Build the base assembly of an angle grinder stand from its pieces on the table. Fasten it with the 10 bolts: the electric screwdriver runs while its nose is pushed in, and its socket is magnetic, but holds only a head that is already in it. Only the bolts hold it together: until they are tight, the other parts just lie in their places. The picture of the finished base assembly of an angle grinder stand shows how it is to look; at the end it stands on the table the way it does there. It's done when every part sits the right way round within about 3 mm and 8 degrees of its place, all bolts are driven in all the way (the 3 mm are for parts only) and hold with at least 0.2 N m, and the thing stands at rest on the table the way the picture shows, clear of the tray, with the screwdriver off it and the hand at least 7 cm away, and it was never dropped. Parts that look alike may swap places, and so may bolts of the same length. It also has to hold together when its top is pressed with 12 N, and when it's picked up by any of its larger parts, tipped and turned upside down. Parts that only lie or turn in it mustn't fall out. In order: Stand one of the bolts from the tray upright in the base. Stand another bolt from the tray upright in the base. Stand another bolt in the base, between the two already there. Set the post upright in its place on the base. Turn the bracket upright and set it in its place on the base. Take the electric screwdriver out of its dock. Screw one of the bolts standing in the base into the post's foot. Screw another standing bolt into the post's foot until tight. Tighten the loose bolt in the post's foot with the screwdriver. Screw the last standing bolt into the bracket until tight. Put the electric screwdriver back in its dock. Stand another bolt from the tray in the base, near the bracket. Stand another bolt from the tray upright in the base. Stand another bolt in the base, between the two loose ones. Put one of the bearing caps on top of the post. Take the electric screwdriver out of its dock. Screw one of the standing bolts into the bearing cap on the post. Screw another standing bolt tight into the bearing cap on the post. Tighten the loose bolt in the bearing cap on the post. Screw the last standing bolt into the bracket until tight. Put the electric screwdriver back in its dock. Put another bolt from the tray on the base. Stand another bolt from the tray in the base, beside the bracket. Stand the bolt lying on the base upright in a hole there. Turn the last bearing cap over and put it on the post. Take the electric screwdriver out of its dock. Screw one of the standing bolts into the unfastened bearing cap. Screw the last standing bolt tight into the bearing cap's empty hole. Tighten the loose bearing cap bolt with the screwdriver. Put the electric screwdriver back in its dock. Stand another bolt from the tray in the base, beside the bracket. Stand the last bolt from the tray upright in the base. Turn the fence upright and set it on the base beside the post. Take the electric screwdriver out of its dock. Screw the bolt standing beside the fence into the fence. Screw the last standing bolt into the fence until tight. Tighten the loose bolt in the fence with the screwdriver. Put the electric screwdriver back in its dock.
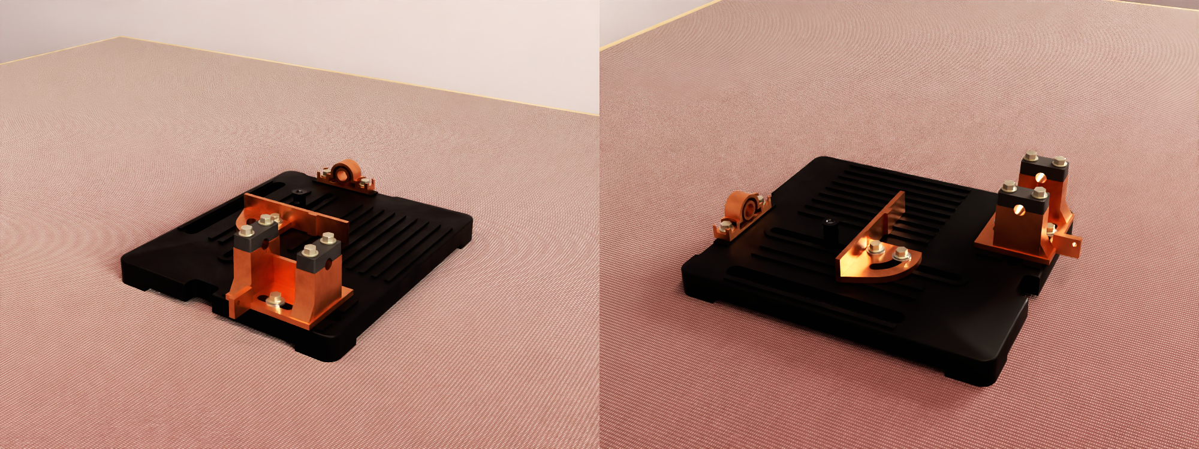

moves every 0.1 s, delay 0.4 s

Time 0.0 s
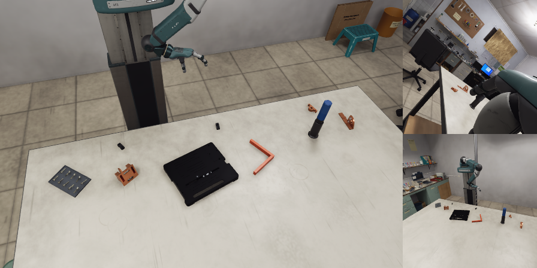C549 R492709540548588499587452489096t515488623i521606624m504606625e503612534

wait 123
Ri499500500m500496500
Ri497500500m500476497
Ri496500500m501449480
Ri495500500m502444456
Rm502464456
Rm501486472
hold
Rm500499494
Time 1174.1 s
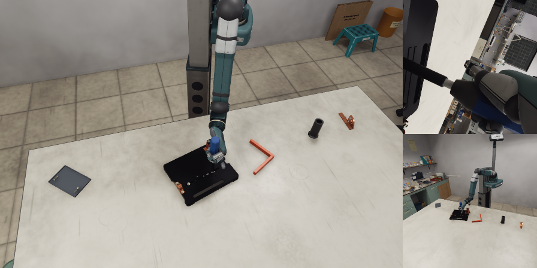C549 R502725410431539440565499424000t564596579i521537584m505528566e525620499

R500500501
R500500501
R500500501
hold
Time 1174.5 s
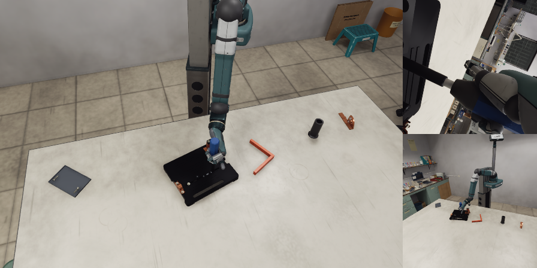C549 R502725410431540440565499424000t564596579i521537584m505528566e525621498

hold
hold
hold
hold
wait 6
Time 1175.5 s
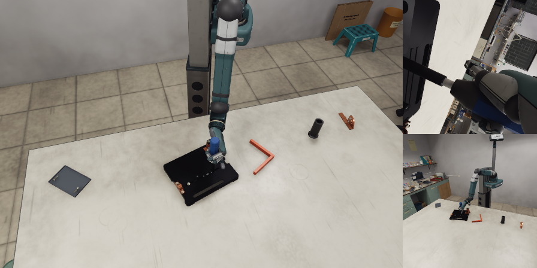C549 R502725410431540440565499424000t564596579i521537584m505528566e525620499

R501497500
R501492500
R500486500
R500481500
R500480500
R500481500
R500487500
hold
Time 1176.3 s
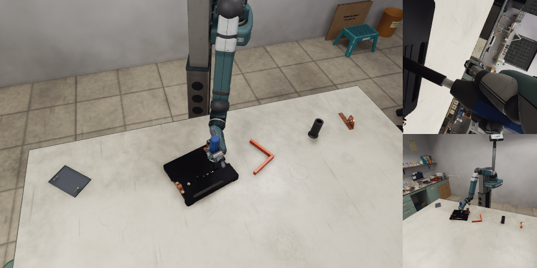C549 R502721410431540440565499424000t565596579i521537584m505528566e525617500

hold
hold
hold
hold
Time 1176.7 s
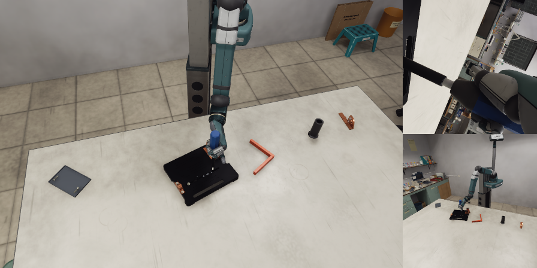C549 R502716410431539440565499424000t565596579i521537584m505528566e525612501

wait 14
R500497500
R500493500
R501487501
R501479501
R502475503
R502474508
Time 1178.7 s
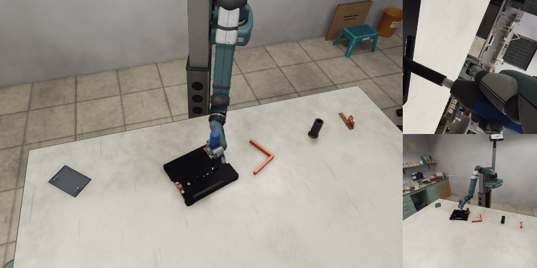C549 R502715410431539440565499424000t565596579i521537584m505528566e525612502

R503479517
R505487529500500499500
R506495535
R506501535
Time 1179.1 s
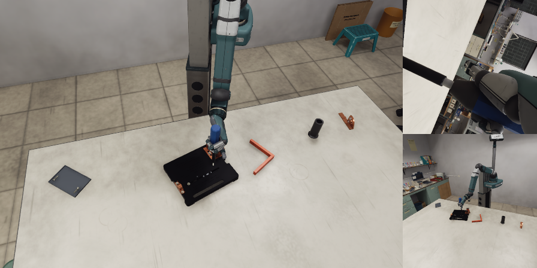C549 R503706411431539440565499424000t565596579i521537584m505528566e526604505

R504505527
R501506516
R499505507
R499502503
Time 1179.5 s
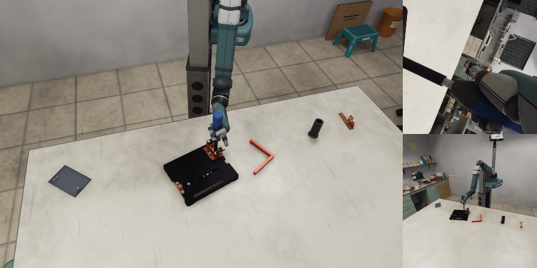C549 R505703424431540439565498424000t565596579i521537584m505528566e527597509

hold
hold
hold
hold
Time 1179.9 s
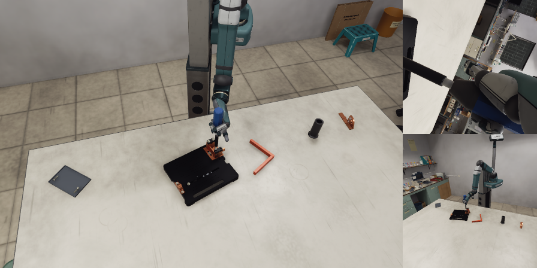C549 R506705428431540440565499424000t565596579i521537584m505528566e527597509

hold
R501499500
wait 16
R501500500
R501501500
R501502500
R501503500
R501503500
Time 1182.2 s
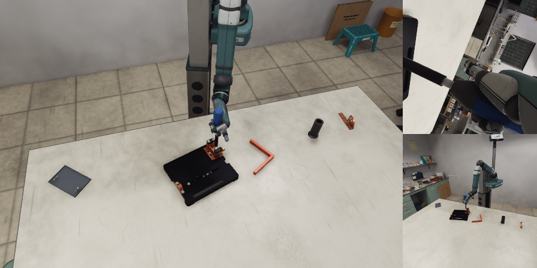C549 R506705428431540440565499424000t565596579i521537584m505528566e527597509

R501502500
R501502500
R501502500
hold
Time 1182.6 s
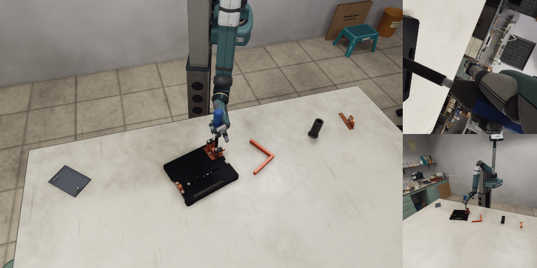C549 R506707428431539439565498424000t565596579i521537584m505528566e527599508

hold
hold
hold
hold
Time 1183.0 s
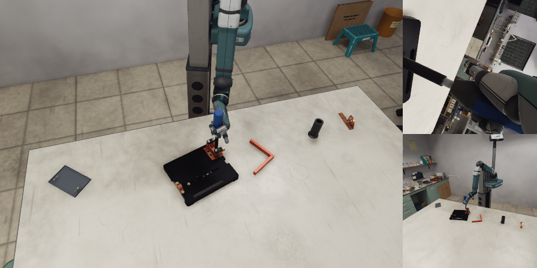C549 R506708428431540439565498424000t565596579i521537584m505528566e526599508

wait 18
R499499501
R499500502
R499501502
R499503501501500499500
R500505500
R500506500500500499500
R501504501
R500502501
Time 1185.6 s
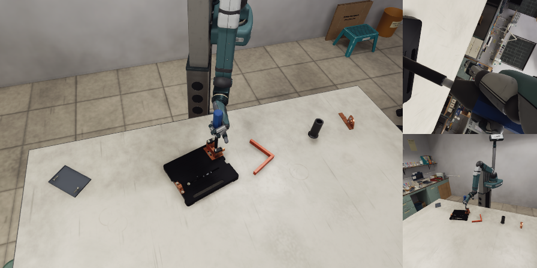C549 R505708428431540440565499424000t565596579i521537584m505528566e526600508

R501501500
hold
R501499500
R500499502
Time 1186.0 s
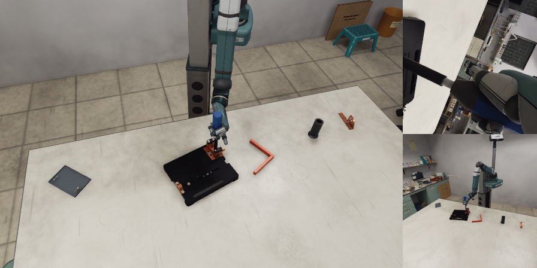C549 R505710428431540440565498424000t565596579i521537584m505528566e526602507

hold
R501499500
R501500499
hold
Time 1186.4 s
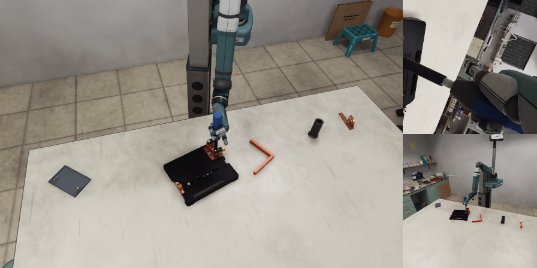C549 R505711429431540440565498424000t565596579i521537584m505528566e526602506

R501500500
hold
hold
Ri501499489
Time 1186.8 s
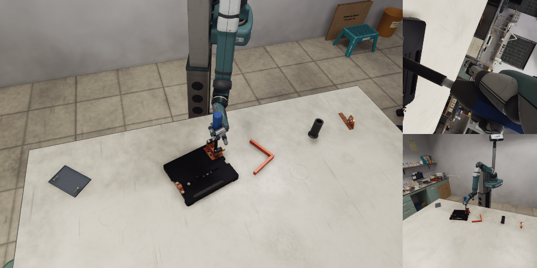C549 R505711428431540440565498424000t565596579i521537584m505528566e526602506

hold
hold
hold
hold
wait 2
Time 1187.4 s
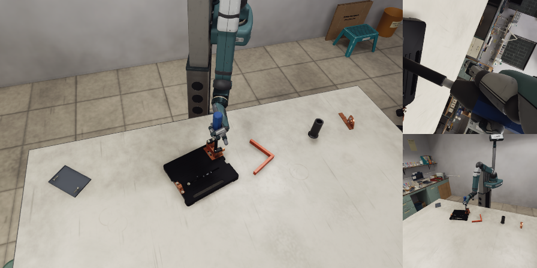C549 R505711428431540440565498424000t565596579i521536584m505527565e526602506

hold
hold
hold
hold
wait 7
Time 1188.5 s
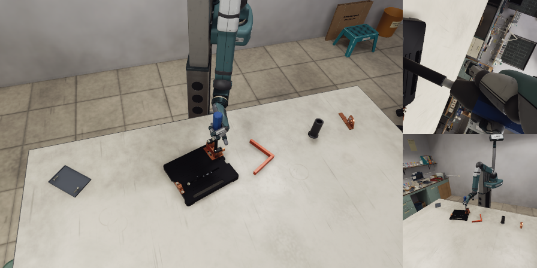C549 R505711428431540440565498424000t565596579i521536584m505527565e526602506

R500501501
R500502500
R499504500
R499504500
R499504500
hold
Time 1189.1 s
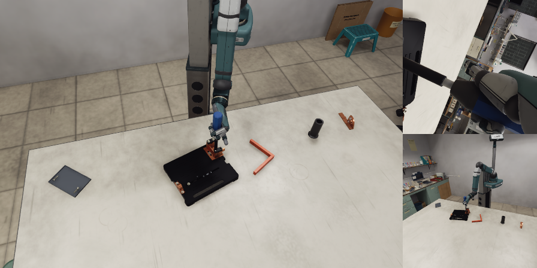C549 R505711428431540440565498424000t565596579i521536584m505527565e526602506

R499503501500500500500
R499503501
hold
R500504500
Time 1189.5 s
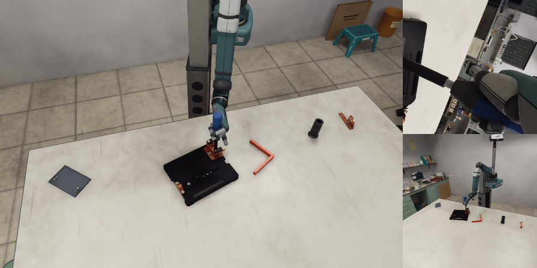C549 R505712428431540440565498424000t565596579i521536584m505527565e526603506

hold
hold
hold
hold
